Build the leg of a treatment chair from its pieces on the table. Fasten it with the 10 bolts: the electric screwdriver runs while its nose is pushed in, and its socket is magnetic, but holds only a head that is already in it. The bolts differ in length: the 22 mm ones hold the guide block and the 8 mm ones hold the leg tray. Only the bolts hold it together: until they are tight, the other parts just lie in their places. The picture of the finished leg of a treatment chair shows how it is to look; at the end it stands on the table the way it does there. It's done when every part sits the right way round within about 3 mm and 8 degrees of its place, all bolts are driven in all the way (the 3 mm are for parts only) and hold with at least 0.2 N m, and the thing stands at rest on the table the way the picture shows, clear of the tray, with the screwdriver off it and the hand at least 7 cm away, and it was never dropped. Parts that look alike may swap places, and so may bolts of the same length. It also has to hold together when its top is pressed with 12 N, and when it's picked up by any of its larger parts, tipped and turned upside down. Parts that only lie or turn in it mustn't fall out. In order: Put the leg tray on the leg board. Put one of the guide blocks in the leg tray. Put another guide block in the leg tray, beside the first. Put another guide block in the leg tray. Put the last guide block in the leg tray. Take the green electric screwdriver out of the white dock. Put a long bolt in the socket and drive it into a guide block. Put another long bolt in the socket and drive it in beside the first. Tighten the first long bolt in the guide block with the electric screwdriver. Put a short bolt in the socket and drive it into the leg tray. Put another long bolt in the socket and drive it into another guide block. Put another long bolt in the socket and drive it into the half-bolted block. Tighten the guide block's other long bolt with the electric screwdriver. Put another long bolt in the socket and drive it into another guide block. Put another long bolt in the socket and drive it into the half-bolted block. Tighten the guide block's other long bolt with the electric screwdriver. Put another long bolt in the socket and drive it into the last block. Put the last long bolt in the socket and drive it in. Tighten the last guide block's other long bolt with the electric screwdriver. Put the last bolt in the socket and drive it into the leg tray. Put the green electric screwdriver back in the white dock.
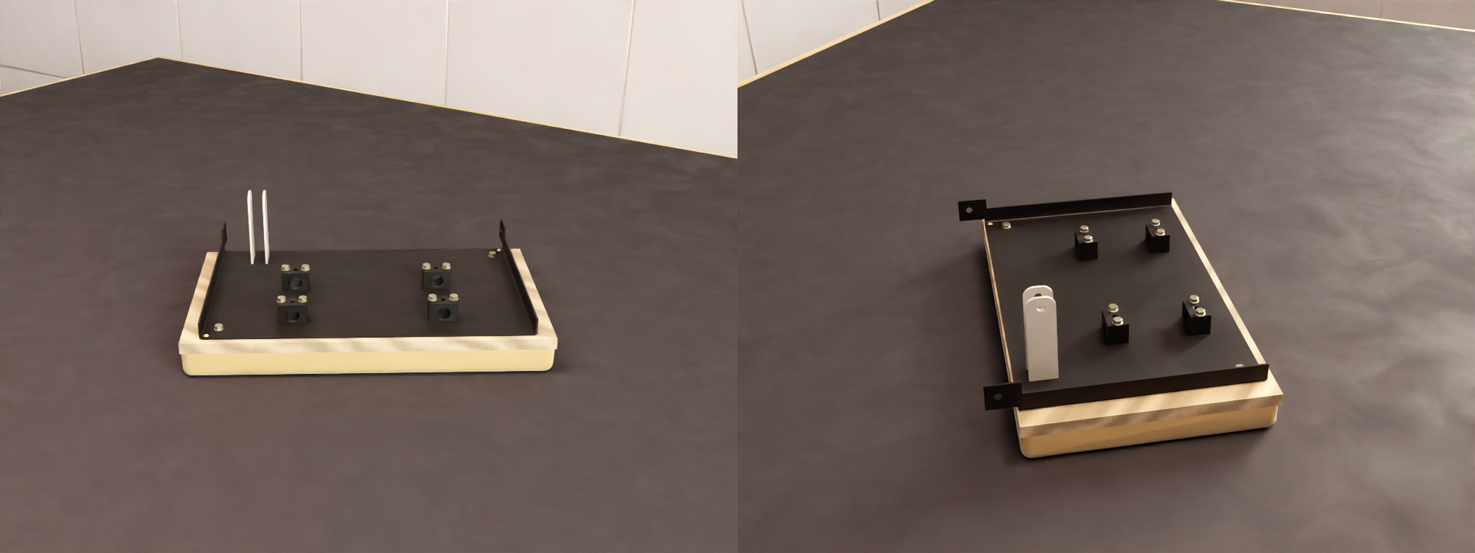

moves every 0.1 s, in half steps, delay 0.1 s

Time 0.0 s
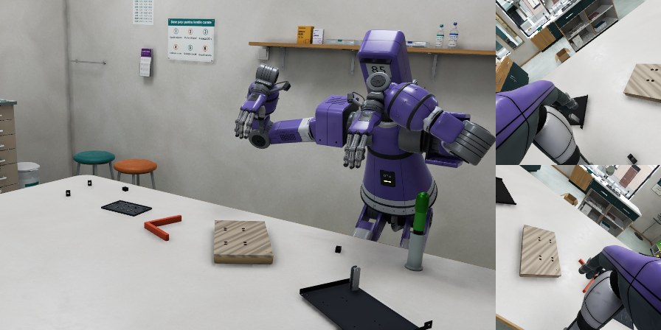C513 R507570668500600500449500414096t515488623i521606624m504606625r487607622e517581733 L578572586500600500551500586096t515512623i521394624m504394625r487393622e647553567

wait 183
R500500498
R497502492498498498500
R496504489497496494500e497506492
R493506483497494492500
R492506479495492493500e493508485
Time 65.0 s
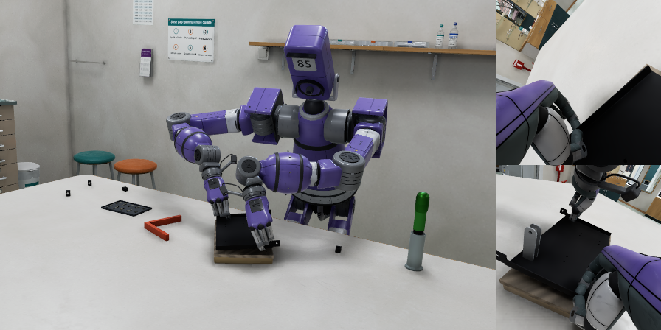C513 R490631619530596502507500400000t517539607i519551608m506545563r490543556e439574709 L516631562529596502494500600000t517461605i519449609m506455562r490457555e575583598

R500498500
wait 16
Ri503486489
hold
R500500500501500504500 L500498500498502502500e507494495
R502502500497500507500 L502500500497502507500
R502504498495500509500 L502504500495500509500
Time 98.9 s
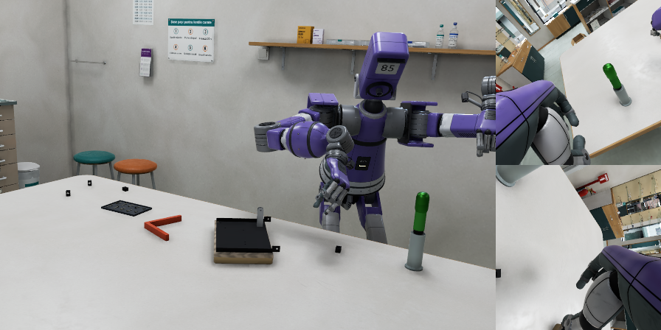C513 R555609576439576478535500406026t515518625i515575625m507544574r490540566e523574662 L669568595500600500543500590007t517469607i518438608m507457574r490460566e723554667

R463596448486502535500t500506499i500494499m500500499r500500499
R475592462488500526500t501511498i501490498m500500497r500500497
R483590474492500515500t500501500i500501500m499500500r500500499
R492566487495500507500i499505501m500500502r500500502e521528494
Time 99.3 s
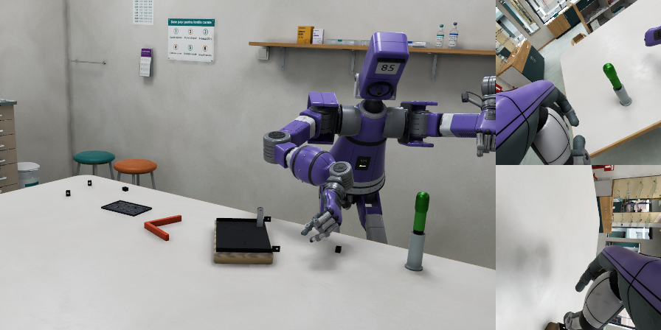C513 R547626567424559473533500406015t516525623i516567624m506544572r490540564e530583659 L669568595500600500543500590007t517469607i518438608m507457574r490460566e723554667

R497544494m500500502
R500518498
hold
hold
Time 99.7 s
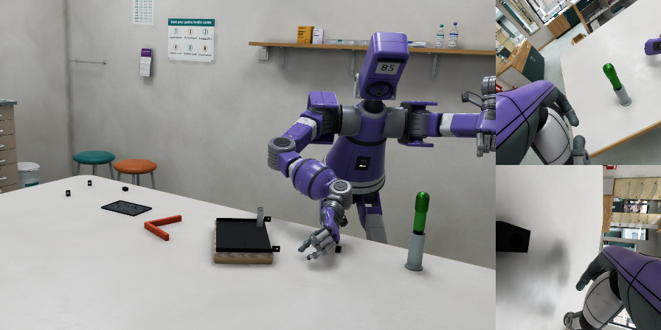C513 R547634565423557473533499406022t515521624i515573625m506544574r490540566e532585659 L669568595500600500543500590007t517469607i518438608m507457574r490460566e723554667

R500502500
hold
hold
hold
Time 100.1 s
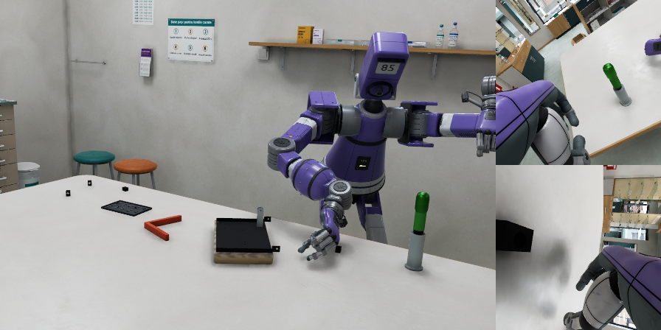C513 R547634565423557473533499406022t515521624i515573625m506544574r490540566e532586659 L669568595500600500543500590007t517469607i518438608m507457574r490460566e723554667

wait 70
R500494500
R500484500
R500464500
R500444502
R498426502
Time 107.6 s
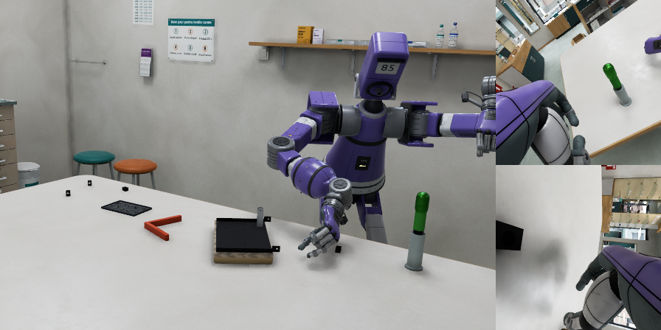C513 R547629565423557472533499406022t515521624i515573625m506544574r490540566e530583659 L669568595500600500543500590007t517469607i518438608m507457574r490460566e723554667

R496420501e486460498
R496414499
R498416498
R500430500
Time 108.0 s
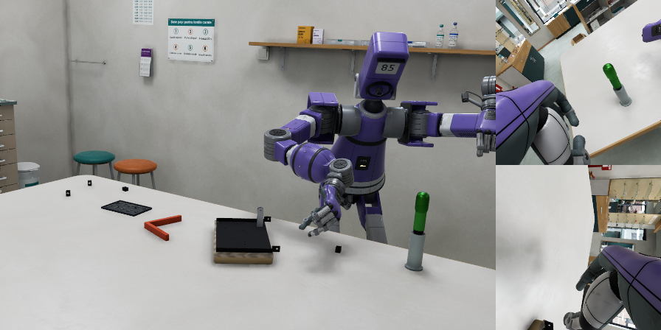C513 R546613565423557472533499406022t515521624i515573625m506544574r490540566e527575659 L669568595500600500543500590007t517469607i518438608m507457574r490460566e723554667

R500450500
R502472500
R502486500
hold
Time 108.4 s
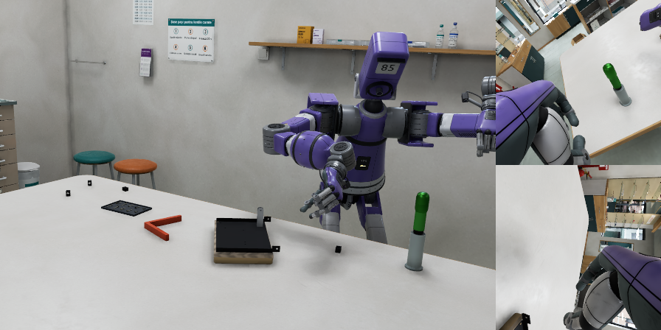C513 R546604565423557472533499406022t515521624i515573625m506544574r490540566e527572659 L669568595500600500543500590007t517469607i518438608m507457574r490460566e723554667

R500500500
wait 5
B502498498
B505494495
B509488491
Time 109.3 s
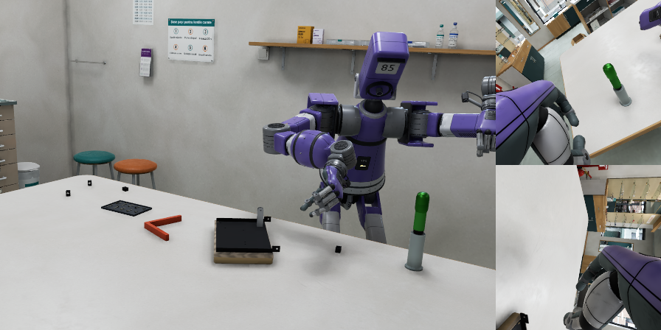C513 R545603565423557473533499405022t515521624i515573625m506544574r490540566e526572659 L668568594500600500543500590007t517469607i518438608m507457574r490460566e721554665

B512483486
B516478482
B520473478
B523469475
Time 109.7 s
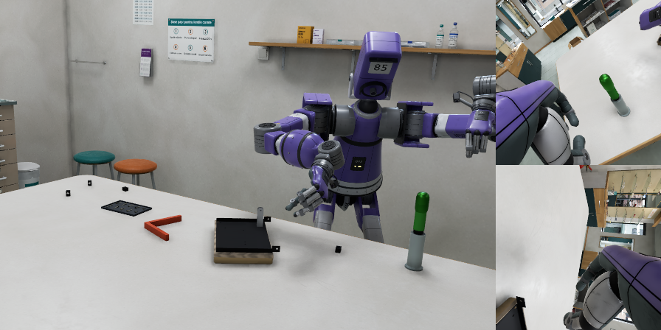C513 R530603563422557476529499404022t515521624i515573625m506544574r490540566e513572657 L654568587500600500547500588007t517469607i518438608m507457574r490460566e709554655

B525466473
B526464470
B528462469
B529460467
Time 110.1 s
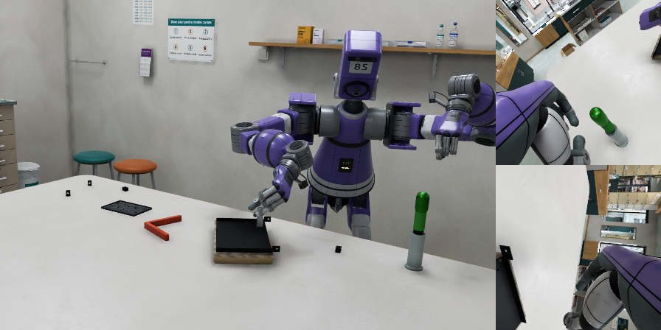C513 R502603561420557482521499402022t515521624i515573625m506544574r490540566e491572656 L627568575500600500554500584007t517469607i518438608m507457574r490460566e686554637

B529460468
B528460467
B527462469
B526463470
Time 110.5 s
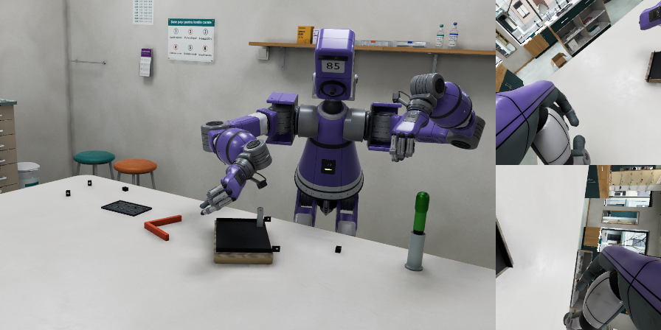C513 R468604561419557490512499401022t515521624i515573625m506544574r490540566e467572657 L594568563500600500562500579007t517469607i518438608m507457574r490460566e660554620

B525466472
B523469475
B520474479
B516478482
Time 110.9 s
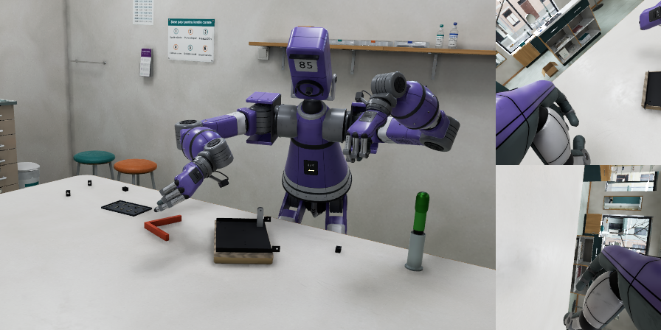C513 R441604564418558496504499400022t515521624i515573625m506544574r490540566e448572659 L567568556500600500568500574007t517469607i518438608m507457574r490460566e637554608

B512483485
B509488490
B505494495
hold
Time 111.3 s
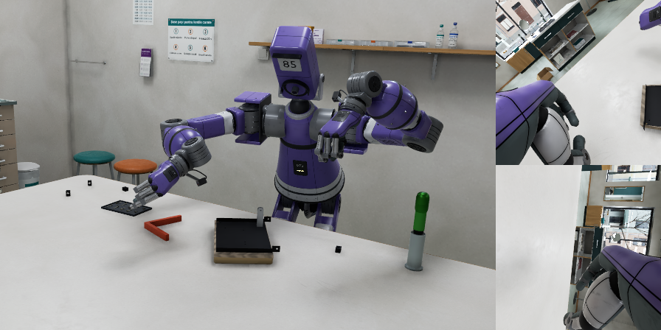C513 R428604566418558499500499400022t515521624i515573625m506544574r490540566e440572660 L553568554500600500570500571007t517469607i518438608m507457574r490460566e628554604

hold
hold
hold
hold
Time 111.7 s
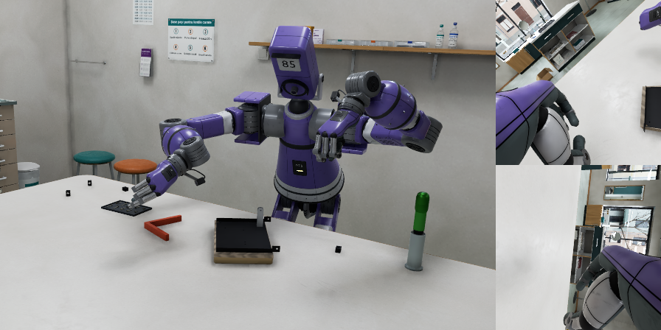C513 R428603566418557499500499400022t515521624i515573625m506544574r490540566e440572660 L553568554500600500570500571007t517469607i518438608m507457574r490460566e628554604

hold
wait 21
Lt501501502i499498504
Lt501509511i497487513
Lt500525517i497471517
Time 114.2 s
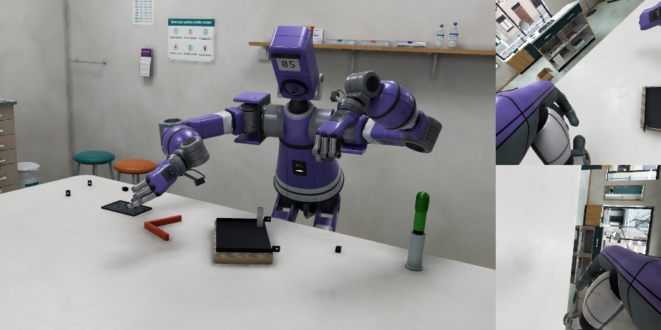C513 R428603566418557499500499400022t515521624i515573625m506544574r490540566e440572660 L553568554500600500570500571009t518470608i517436611m507457574r490460566e628554604

Lt500533514i498464510
Lt499530505i500476502
Lt498518499i501488498
Lt498509498i501495499
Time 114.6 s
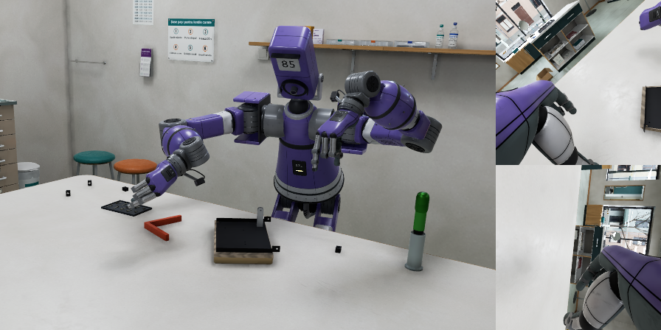C513 R428603566418557499500499400022t515521624i515573625m506544574r490540566e440572660 L553568554500600500570500571060t517503625i515399625m507457574r490460566e628554604

hold
Li500499500
hold
hold
hold
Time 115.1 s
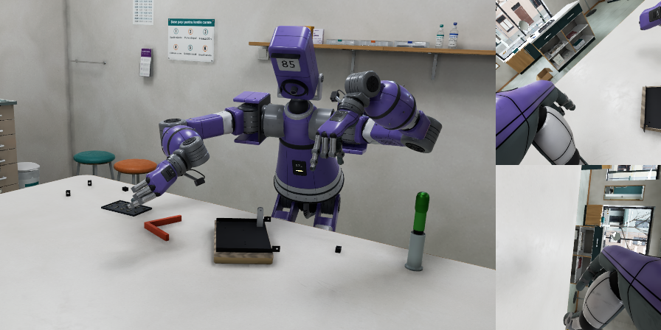C513 R428603566418557499500499400022t515521624i515573625m506544574r490540566e440572660 L553568554500600500570500571071t515512623i515394624m507457574r490460566e628554604

Lt500494502i500502501
L505502507503496504500t500487502i500507502
L513504516508492509500t500484501i500511501
L526516532515484518500t500488500i500512501
L537534549523476527500t500491500i500512500
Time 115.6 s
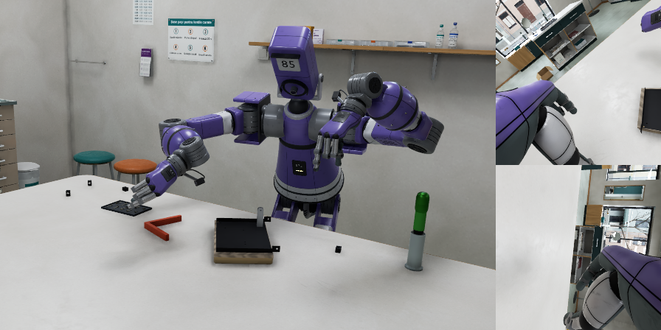C513 R428604566418557499500499400022t515521624i515573625m506544574r490540566e440572660 L555569557494600505566501575049t516496625i516406625m507457574r490460566e632556606

L545556561524472532500t499489500i499512500
L548570565524474534500t500486500i500511500
L547584563522476533500i500511500
L542594556518478531500t500500499i500502500
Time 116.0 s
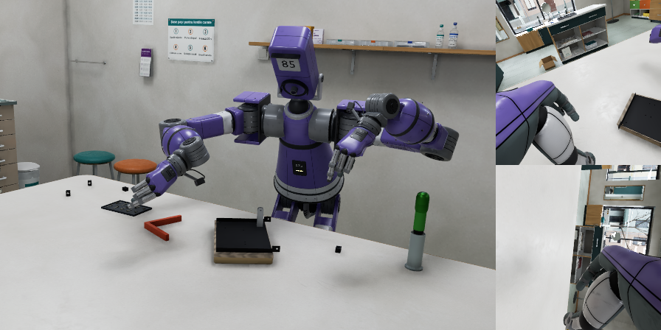C513 R428603566418557499500499400022t515521624i515573625m506544574r490540566e440572660 L564583570469594517551501586028t515482625i515421626m507457574r490460566e651564621

L537598550515480528500t500496499i500507499m500500498r500500498
L534602547512482524500t501490498i501511498m500500497r500500497
L529604540510484521500t501489499m500500497r500500497
L526610536508486521500t501490499i501509499m500500497r500500497
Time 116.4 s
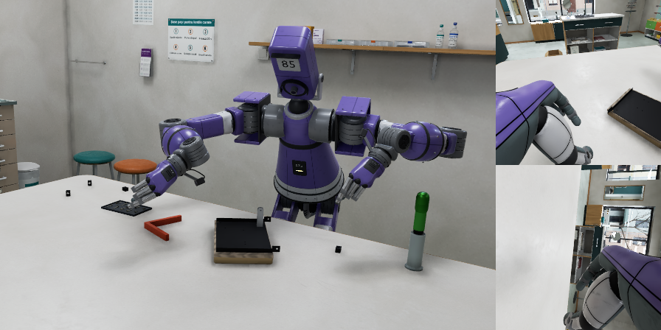C513 R428603566418557499500499400022t515521624i515573625m506544574r490540566e440572660 L570603580451585520538501592014t516474623i516432624m507457572r490459563e664564638

L521610527507488517500t499506501i499495501m500500503r500500502
L517606519504492511500i499493502m500500502r500500504
L512596512503496506500m500500502
L507578507501498504500m500500501
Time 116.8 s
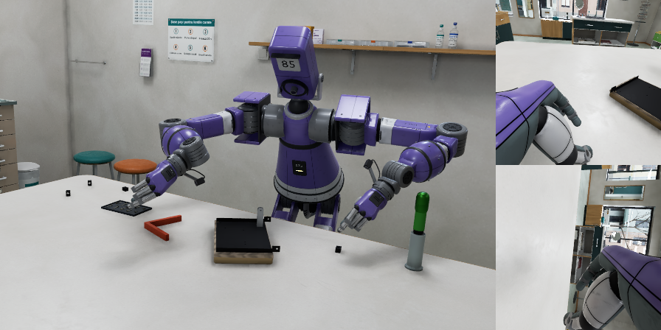C513 R428603566418557499500499400022t515521624i515573625m506544574r490540566e440572660 L574625584442579520533501594022t515479624i515427626m507457573r490460566e666565643

L503556504
L501536504
L500516500
L500504500
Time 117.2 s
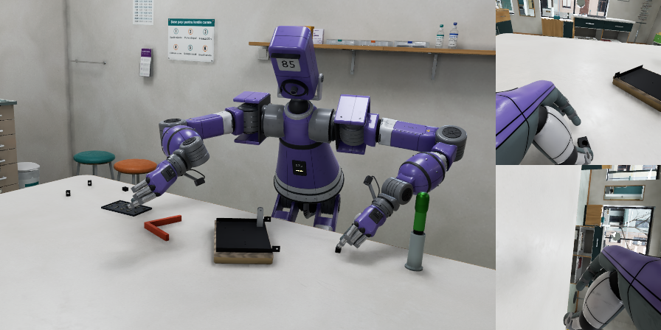C513 R428603566418557499500499400022t515521624i515573625m506544574r490540566e440572660 L574633585441578519532501595023t515480624i515427626m507457574r490459566e665567641

hold
hold
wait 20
L500502500
L500510500
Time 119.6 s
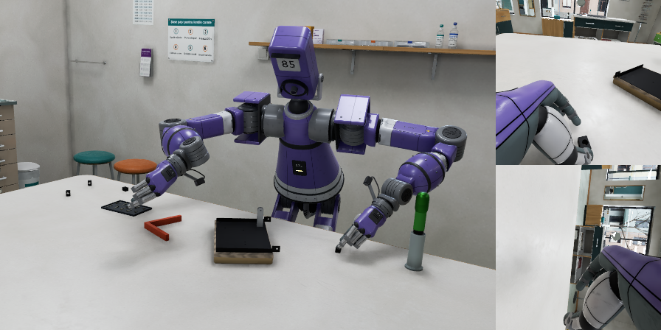C513 R428603566418557499500499400022t515521624i515573625m506544574r490540566e440572660 L574633585441579519532501595023t515480624i515427626m507457574r490459566e665567641

L498518500
L498520500
L498518500500498498500
L498512500
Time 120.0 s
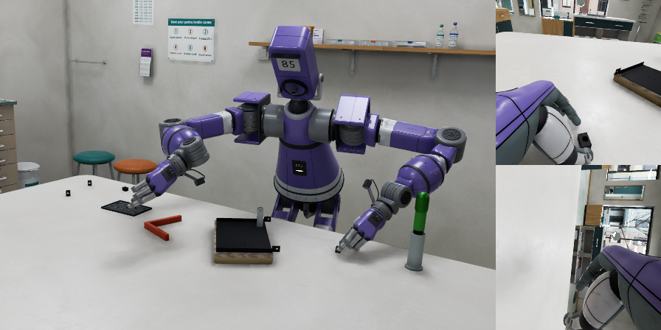C513 R428603566418557499500499400022t515521624i515573625m506544574r490540566e440572660 L574636585441579519532501595023t515480624i515427626m507457574r490459566e664569640

Lt500497501i500504500
L500502500t500495501i500506500
Lt500495500i500506500
Lt500494500i500506500
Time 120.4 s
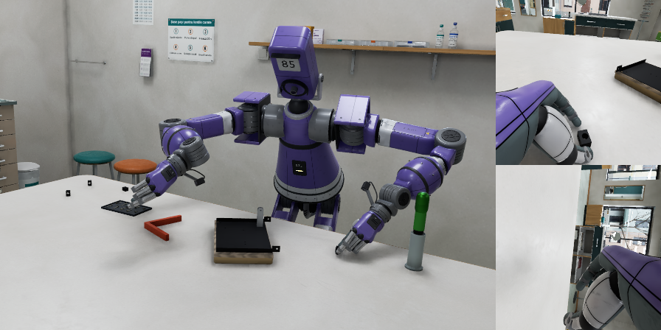C513 R428603566418557499500499400022t515521624i515573625m506544574r490540566e440572660 L573637585442579519531501595017t515476625i515431626m507457574r490459566e664569640

Lt500494500i500506500
Lt500495500i500506500
Lt500494500i501507500
Lt499498499i500502499
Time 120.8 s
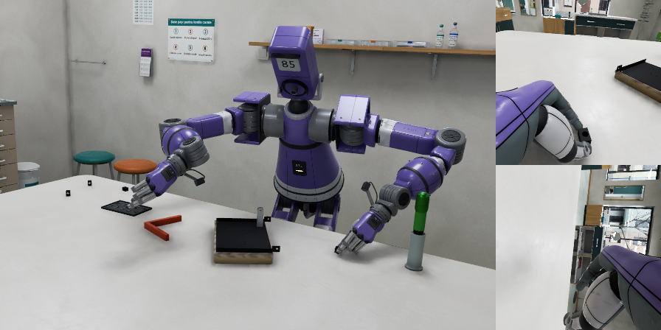C513 R428603566418557499500499400022t515521624i515573625m506544574r490540566e440572660 L574637585442579519531501595009t516471625i515437626m507457574r490459566e664569640

Lt500492497i501508497m500500499r500500499
Lt501485495i502514495m500500497r500500497
Lt502481494i503518494
Lm500500497r500500497
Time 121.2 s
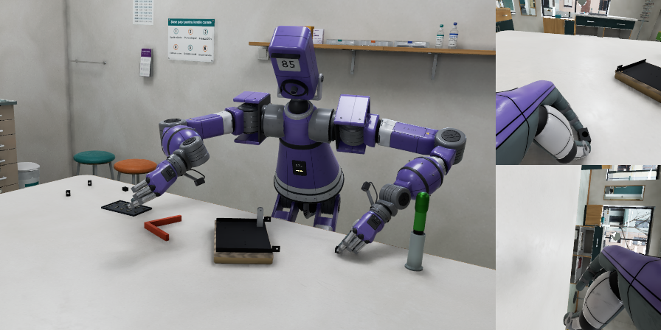C513 R428603566418557499500499400022t515521624i515573625m506544574r490540566e440572660 L574637585442579519531501595007t515470624i515439625m507456572r490459564e664569640

Li503517494m500500497r500500497
Lm500500497r500500497
Lm500500497r500500497
Lm500500497r500499497
